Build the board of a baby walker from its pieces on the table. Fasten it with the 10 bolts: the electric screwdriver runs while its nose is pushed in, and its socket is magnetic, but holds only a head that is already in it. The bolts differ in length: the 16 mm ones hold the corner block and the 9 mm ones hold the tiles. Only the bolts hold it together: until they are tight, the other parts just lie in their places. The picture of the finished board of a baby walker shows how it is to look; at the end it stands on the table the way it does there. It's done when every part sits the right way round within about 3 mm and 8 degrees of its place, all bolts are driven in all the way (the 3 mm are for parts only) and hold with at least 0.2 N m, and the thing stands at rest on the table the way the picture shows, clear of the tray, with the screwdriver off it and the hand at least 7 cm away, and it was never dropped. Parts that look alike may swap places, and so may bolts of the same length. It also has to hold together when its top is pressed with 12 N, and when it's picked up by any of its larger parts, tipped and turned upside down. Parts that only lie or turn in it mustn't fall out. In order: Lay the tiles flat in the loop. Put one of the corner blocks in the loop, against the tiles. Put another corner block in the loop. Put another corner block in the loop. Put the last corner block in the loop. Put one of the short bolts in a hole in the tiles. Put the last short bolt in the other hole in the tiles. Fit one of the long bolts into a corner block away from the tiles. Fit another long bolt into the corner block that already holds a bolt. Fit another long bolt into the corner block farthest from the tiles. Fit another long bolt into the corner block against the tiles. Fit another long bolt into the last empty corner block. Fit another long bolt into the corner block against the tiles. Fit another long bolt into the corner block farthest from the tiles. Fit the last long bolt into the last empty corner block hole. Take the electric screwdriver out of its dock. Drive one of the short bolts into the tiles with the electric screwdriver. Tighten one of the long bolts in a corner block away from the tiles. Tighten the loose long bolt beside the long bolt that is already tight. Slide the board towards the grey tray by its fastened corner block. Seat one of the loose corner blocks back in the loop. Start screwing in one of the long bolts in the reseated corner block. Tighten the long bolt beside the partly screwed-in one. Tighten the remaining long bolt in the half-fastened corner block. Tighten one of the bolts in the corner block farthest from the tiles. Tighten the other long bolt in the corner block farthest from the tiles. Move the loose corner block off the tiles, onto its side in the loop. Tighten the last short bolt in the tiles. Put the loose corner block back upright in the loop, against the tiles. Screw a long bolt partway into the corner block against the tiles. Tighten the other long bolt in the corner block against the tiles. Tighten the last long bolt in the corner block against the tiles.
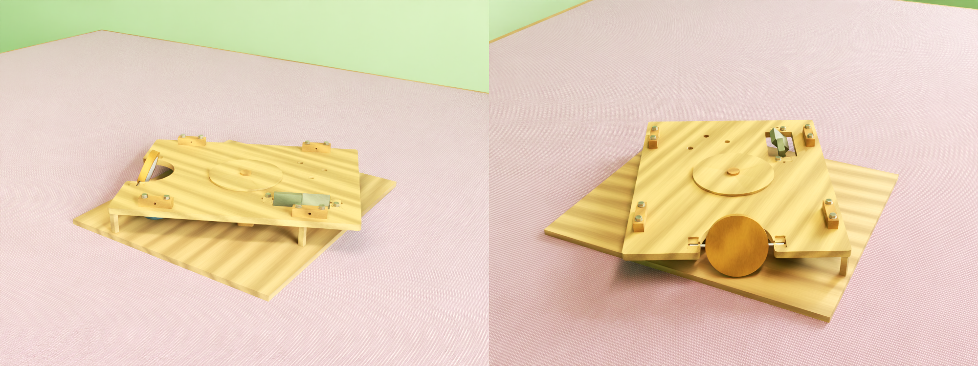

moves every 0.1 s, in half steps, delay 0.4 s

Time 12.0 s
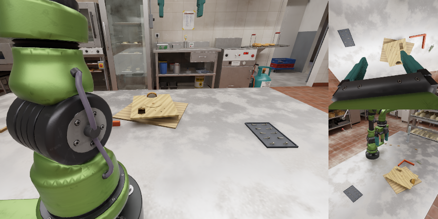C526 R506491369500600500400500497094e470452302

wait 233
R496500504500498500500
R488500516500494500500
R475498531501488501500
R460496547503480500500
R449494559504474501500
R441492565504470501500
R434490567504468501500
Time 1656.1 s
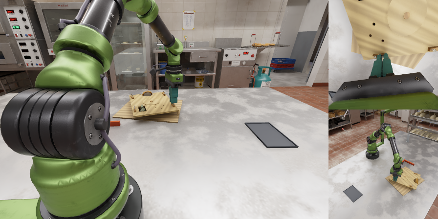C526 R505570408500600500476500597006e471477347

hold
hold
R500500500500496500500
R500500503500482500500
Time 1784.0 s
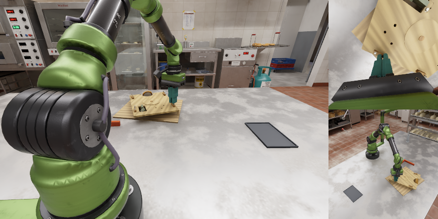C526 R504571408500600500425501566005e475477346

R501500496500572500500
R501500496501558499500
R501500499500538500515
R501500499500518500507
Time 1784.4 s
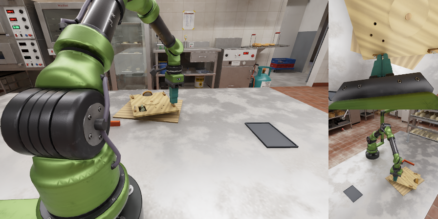C526 R505571408500600500472500596005e472477347

hold
hold
hold
hold
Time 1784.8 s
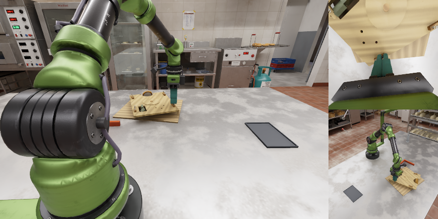C526 R505571407500600500514500599005e468478348

R499500501500494500500
R500500503500480500500
R500500503500460500500
R502498504500440500500
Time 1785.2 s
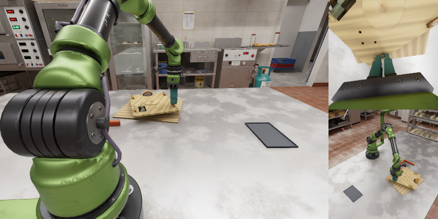C526 R505571407500600500517500599012e468478348

R502498504500428500500
R500500503499424499500
R499502504499422499500
R497500503500422500500
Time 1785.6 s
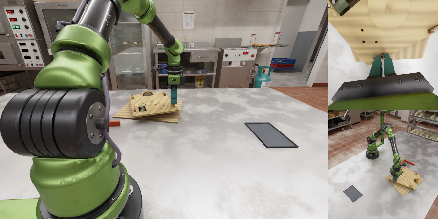C526 R505571407500600500502500600012e469477348

R497500503500422500500
R496500502500422500500
R496500502500424500500
R496498502500424500500
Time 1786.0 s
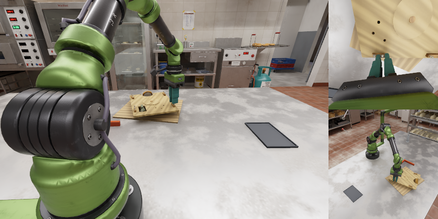C526 R505571408501600500449500586012e473477347

R496498502500422500500
R497498500500422500500
R496500499500422500500
R496502499500424500500
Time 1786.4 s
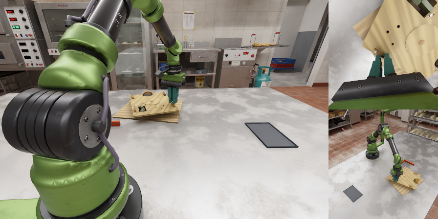C526 R504571409500600500411500545012e477476346

R496502499499424499500
R496500499499422499500
R496500499500422500500
R499500499500422500500
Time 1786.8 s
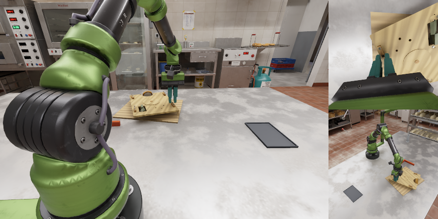C526 R503570409500600500401500489012e481476344

R500500497500422500500
R498500496500424500500
R497500497500424500500
R498498496500422500500
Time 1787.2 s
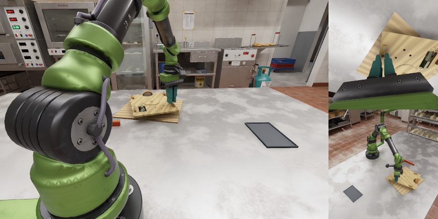C526 R502571409500600500423500437012e484476343

R501500496499422499500
R501500496499422499500
R501500496500422500500
R501500496500424500500
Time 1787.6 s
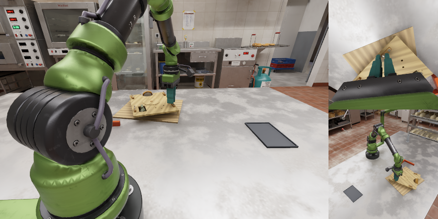C526 R502570408500600501469501405012e487475341

R500500497500430500500
R500500497500442500500
R500500497500460500500
hold
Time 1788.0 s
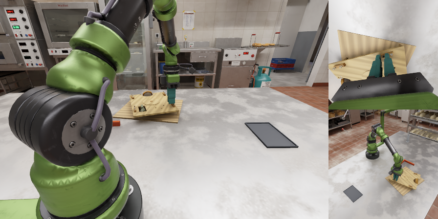C526 R502570407500600500526500403012e491476339

hold
R500500500500500500500
hold
hold
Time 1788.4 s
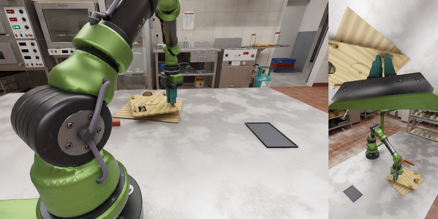C526 R502570406500600500564500423012e493476338

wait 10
R500500500500500500497
R500500500500500500508
hold
hold
R500500500500500500497
R500500500500500500497
hold
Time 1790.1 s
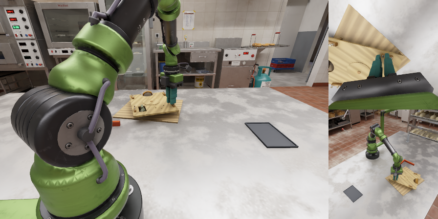C526 R502570406500600500565500424012e493476338

R500500500500500500497
R499500501500506500500
R499500501500520500500
R497500503500538500508
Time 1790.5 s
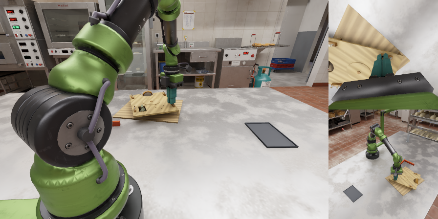C526 R502570406501600500565500424005e493476338

R499500504500558500500
R499500504501572501508
R499500504501578501500
R499500504500578500500
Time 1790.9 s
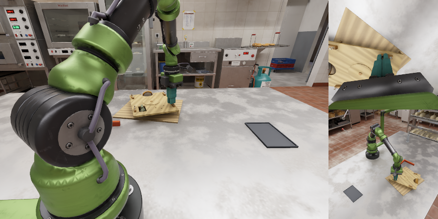C526 R502570406501600500557500418005e493476338

R497500506500578500500
R499500507500578500500
R500500506501578501500
R502502504501576501500
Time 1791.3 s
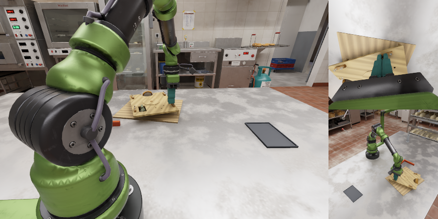C526 R502570407500600500508500400005e490475340

R502502504500576500500
R502502504500578500500
R503502503501578499500
R504500501501578499500
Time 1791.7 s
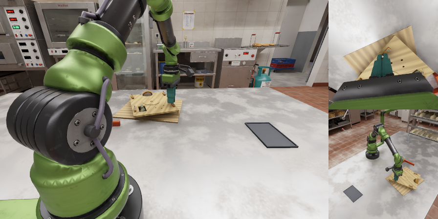C526 R502571408500600500452500412005e486476342

R504500501500578500500
R504500501500578500500
R504500501500576500500
R504498498500576500500
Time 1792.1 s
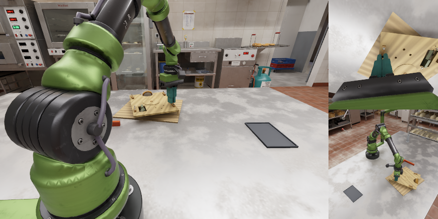C526 R503571409500600500416500446005e483476343

R504498498500578500500
R504498498500578500500
R504498498500578500500
R504500498500578500500
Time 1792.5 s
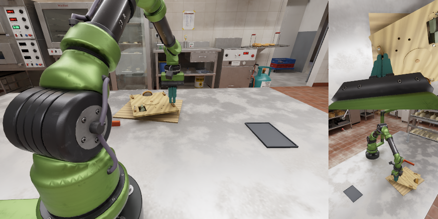C526 R504571409500600500400500507005e480476345

R503500497500578500500
R503500497500576500500
R501502496500576500500
R501502496500578500500
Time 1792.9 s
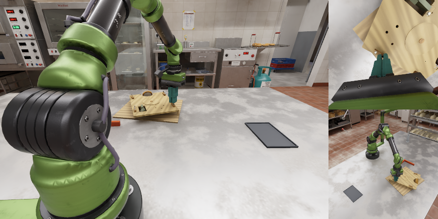C526 R504570409500600500420500560005e476476346

R501502496500578500500
R501502496500572500500
R500502497500556500500
R499500499500538500514
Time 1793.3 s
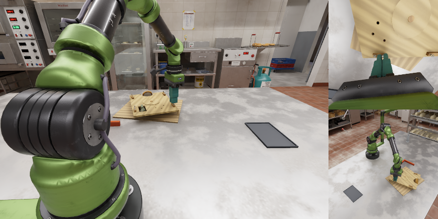C526 R505570408500600500465500594005e473477347

R499500499500518500506
R500500500
hold
hold
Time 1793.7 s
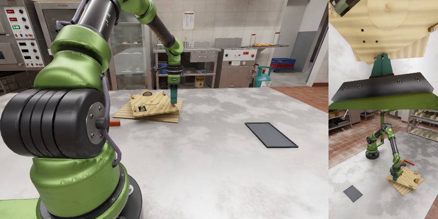C526 R505571407500600500512500599005e469477348

hold
hold
hold
R500500500500494500500
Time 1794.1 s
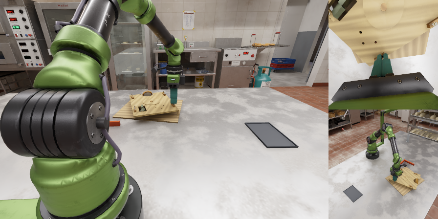C526 R505571407500600500516500599005e468478348

R499500501500480500500
R500500503500462500500
R500500503500442500500
R499500504500428500500
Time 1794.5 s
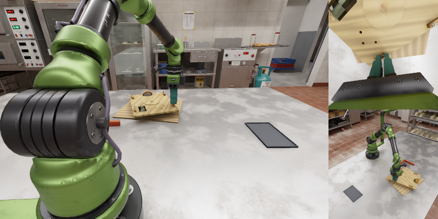C526 R505571407500600500516500599011e468478348

R499500504499422499500
R500500503499422499500
R500500503500422500500
R499500504500422500500
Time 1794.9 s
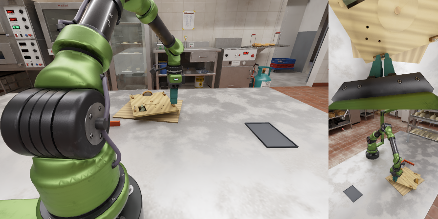C526 R505571408500600500483500599011e470477348

R497500503500422500500
R496500502500424500500
R496500502500424500500
R496500502500422500500
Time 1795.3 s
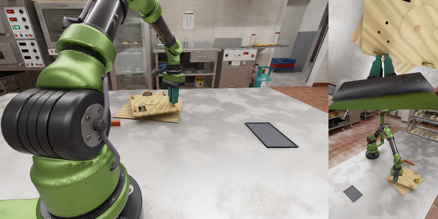C526 R505571408500600500432500573011e474477347

R497500500500422500500
R496500502500422500500
R497500500500424500500
R496500499500424500500
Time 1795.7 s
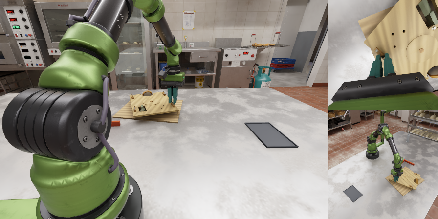C526 R504571409501600500403501525011e478476345

R496500496500422500500
R496500496500422500500
R498500496500422500500
R498500496499422499500
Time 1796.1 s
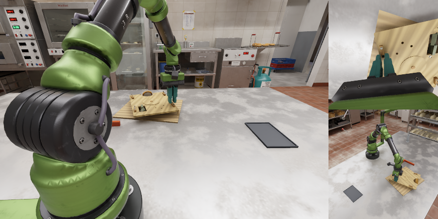C526 R503571409500600500405500468011e481476344

R498500496499424499500
R497500497500424500500
R498500496500422500500
R500500497500422500500
